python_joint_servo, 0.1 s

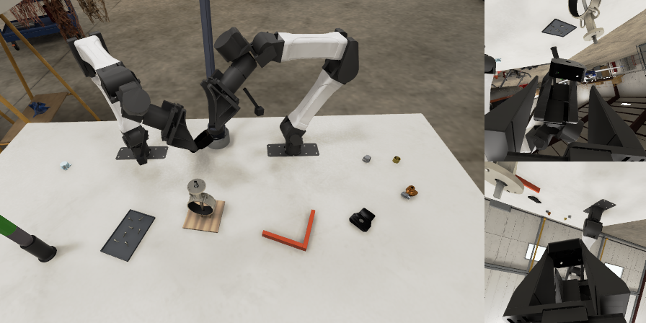R joints 39 -21 115 43 46 -67, 247 -33 217, -6 85 -53, -84 -33 -43, 41. L joints 77 -30 114 41 113 -16, 197 36 256, 54 -66 -52, 84 34 43, 74. Camera 752 130 717, -66 -3 -75, 0 100 -3
right.servo_j([0.683, -0.367, 2.011, 0.751, 0.802, -1.171])
right.gripper.move(0.041)
left.servo_j([1.352, -0.528, 1.990, 0.708, 1.964, -0.272])
left.gripper.move(0.074)

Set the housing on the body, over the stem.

right.servo_j([0.684, -0.368, 2.011, 0.757, 0.794, -1.181])
right.gripper.move(0.036)
left.servo_j([1.349, -0.523, 1.997, 0.693, 1.961, -0.275])
